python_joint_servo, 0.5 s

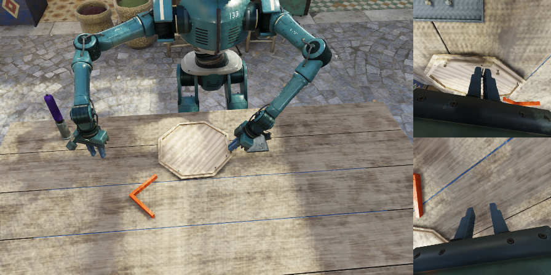R joints 83 66 -96 71 -88 77 26, 487 -493 112, 0 0 -100, -35 -94 0, 30. L joints 93 22 -132 87 -40 33 103, 445 31 47, -14 -52 -84, 97 -24 -1, 6. Torso joints 393. Base. Camera 1289 -153 1064, -66 6 -75, 9 100 0
right.servo_j([1.446, 1.146, -1.683, 1.247, -1.544, 1.344, 0.454])
right.gripper.move(0.030)
left.servo_j([1.631, 0.390, -2.301, 1.517, -0.695, 0.574, 1.804])
left.gripper.move(0.006)
torso.move(0.393)
base.move(0.000, 0.000, 0.000)

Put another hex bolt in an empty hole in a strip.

left.servo_j([1.607, 0.357, -2.288, 1.445, -0.655, 0.672, 1.811])
left.gripper.move(0.000)
